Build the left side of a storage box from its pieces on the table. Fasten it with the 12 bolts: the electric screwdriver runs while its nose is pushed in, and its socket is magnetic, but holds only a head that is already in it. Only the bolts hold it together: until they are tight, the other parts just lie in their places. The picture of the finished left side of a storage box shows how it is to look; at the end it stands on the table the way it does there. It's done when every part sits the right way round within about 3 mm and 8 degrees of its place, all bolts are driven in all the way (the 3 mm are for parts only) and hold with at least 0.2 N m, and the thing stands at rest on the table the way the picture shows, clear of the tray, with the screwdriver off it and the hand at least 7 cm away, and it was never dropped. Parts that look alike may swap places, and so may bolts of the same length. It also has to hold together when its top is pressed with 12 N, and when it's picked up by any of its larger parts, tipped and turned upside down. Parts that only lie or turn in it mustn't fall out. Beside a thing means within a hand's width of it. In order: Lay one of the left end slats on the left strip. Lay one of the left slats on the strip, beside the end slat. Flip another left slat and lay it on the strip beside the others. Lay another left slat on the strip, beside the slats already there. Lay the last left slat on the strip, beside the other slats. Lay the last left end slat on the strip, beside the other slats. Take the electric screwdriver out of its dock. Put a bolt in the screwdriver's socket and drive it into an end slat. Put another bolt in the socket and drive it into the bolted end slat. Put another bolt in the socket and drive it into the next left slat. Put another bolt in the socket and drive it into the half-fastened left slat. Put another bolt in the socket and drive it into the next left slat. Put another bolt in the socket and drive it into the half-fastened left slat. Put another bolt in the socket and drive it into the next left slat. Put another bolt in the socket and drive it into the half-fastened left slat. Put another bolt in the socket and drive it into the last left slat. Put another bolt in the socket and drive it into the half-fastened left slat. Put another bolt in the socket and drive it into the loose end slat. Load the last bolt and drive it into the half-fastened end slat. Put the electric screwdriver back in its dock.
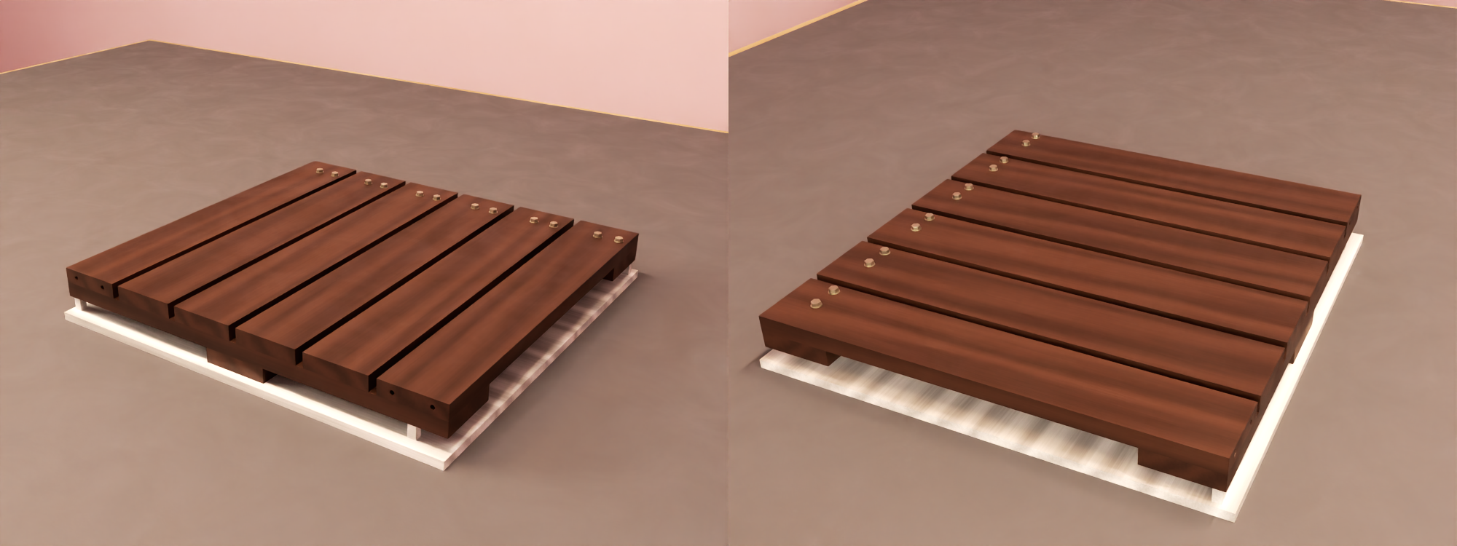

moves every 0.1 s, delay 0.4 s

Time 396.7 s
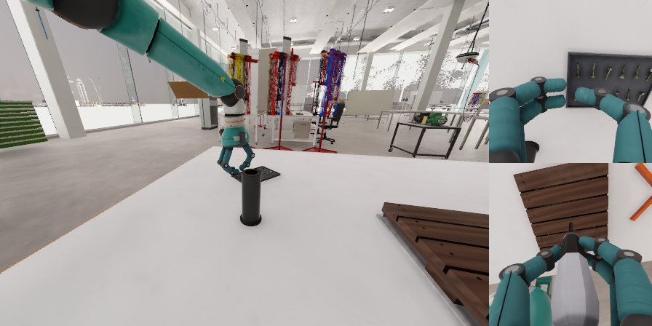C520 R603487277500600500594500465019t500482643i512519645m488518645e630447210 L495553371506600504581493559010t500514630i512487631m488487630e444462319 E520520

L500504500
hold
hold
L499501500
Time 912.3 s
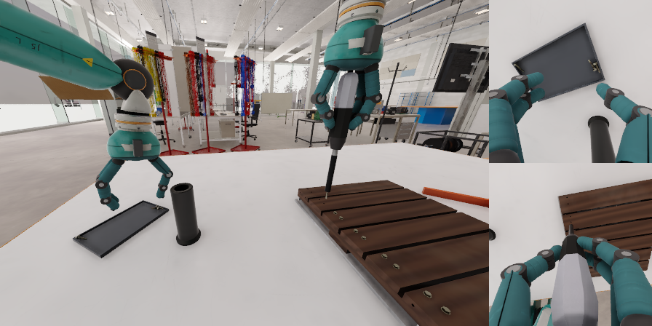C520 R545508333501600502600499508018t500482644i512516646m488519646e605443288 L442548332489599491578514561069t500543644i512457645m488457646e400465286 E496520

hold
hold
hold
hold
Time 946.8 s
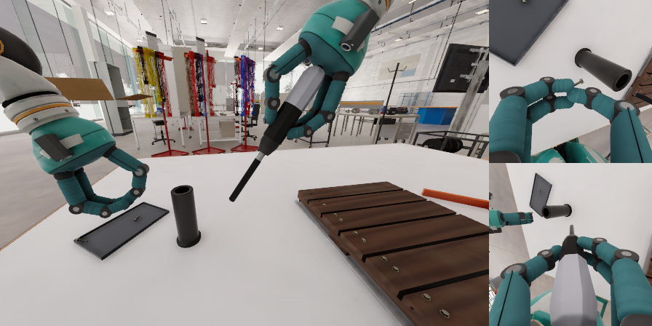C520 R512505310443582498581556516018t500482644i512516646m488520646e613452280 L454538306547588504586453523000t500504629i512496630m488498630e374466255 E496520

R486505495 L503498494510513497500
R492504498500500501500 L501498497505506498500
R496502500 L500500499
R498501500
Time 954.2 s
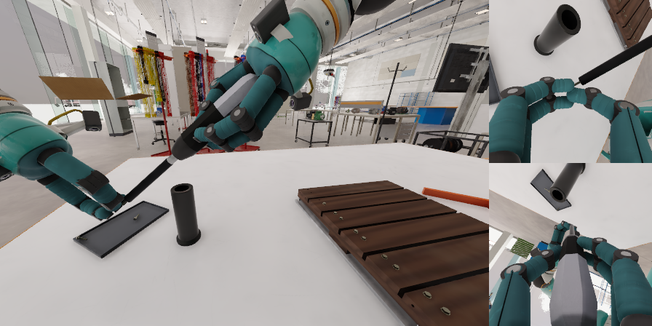C520 R489506301425566496541542419018t500482644i512516646m488519646e604449287 L458533297564576505566448446000t500504629i512496630m488497630e368466245 E496520

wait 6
L501501500t500496497m500503498
Lt500499498i500501498m500500499
Lt500504500i500497500m500496501
Lt500506501i500495501m500494501
Lt500506501i500494501
R500499500 Li500496500
Lt500501500m500498500
hold
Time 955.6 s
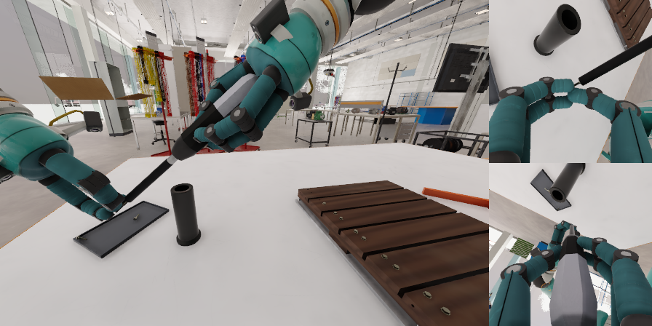C520 R489506301425566496541542419018t500482644i512516646m488519646e604449287 L458533297564576505566448446000t500506629i512495630m488495630e368467245 E496520

Lt500502500i500498500m500497500
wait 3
Ri500478490 Lt500501500i500499500m500499500
L499499500
R502498501 L498498500
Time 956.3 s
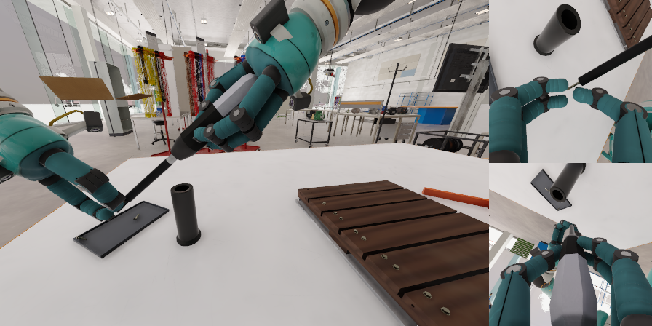C520 R489506301425566496541542419018t500482644i512516646m488519646e604449287 L458533297564576505566448446007t500512630i512489630m488489631e368467245 E496520

R506495501501499499500 L497496500
R511493503502498498500 L494495501502502502500
R518492506504496495500 L490496507505507505500
R525493512507493492500 L486501515508514509500
R531493517511489488500 L483508523513522514500
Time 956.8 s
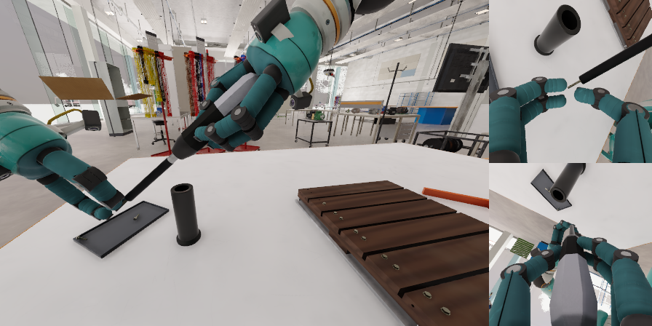C520 R490505301425566496541542419018t500482644i512516646m488519646e604449286 L458533297564576505566448446008t500513630i512488631m488488631e368466245 E496520

R535495520513486485500 L482514529516529517500
R536497521514484484500 L480519534517535520500
R536499522513483483500e499489498 L479522537516539522500t500499500i500501500m500501500e523508535
R537499523512482482500 L480523539513542523500
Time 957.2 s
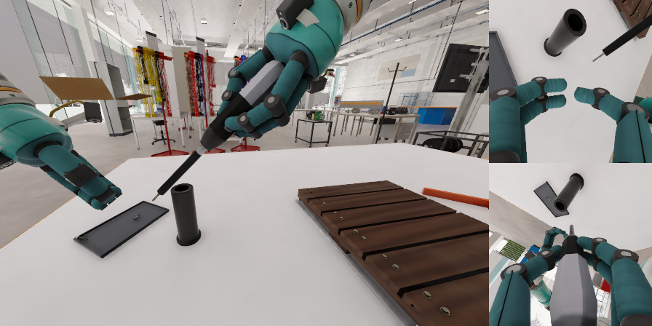C520 R499503305432573496551544427018t500482644i512516646m488519646e608448283 L453533301557582503561460432008t500513630i512488631m488488631e369465246 E496520

R537498524511481482500 L480523538510542522500
R537499524510480481500 L482522534507538520500
R536497524508480481500 L485517528505531517500
R537497523507480482500 L489512520503522512500
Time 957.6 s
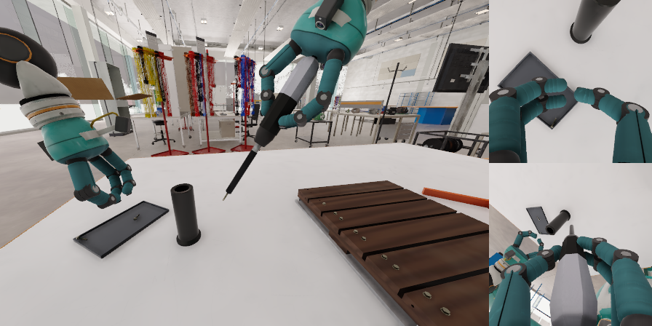C520 R515502314452588498577541451018t500482644i512516646m488519646e610444281 L443541316531595500522493403008t500513630i512488631m488488631e376470258 E496520

R535500521506480483500 L493508512501514507500
R530504518504483485500e492496504 L497503505
R522507515503487488500
R513509510502492492500 L500500500501500501500
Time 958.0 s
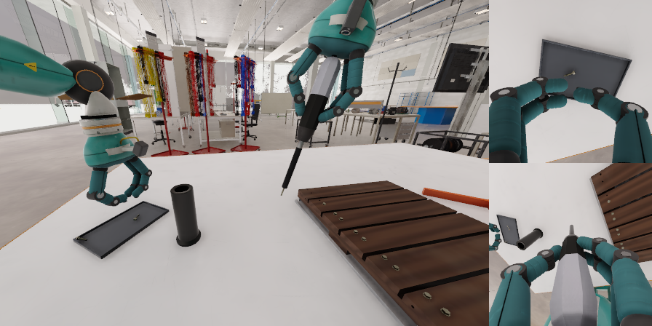C520 R532502325478597500596522481018t500482644i512516646m488519646e607442282 L435550329504600499470501404007t500512630i512489630m488489631e388473271 E496520

R507513505500496495500
R502508502 L500499500500500500500
R500505500
R499502500501500500500
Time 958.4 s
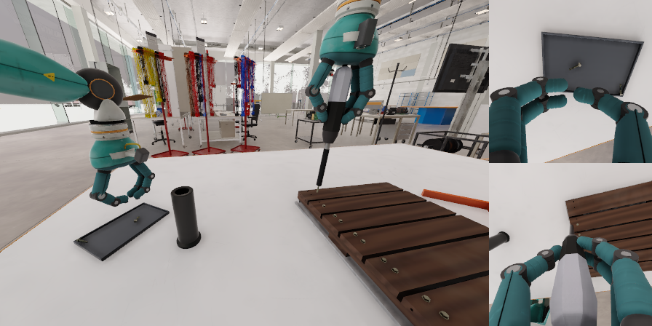C520 R544505332497600502600503505018t500482644i512516646m488519646e604442283 L434552332500600500462500407007t500512630i512489630m488489631e391475273 E496520

hold
hold
R500499499
hold
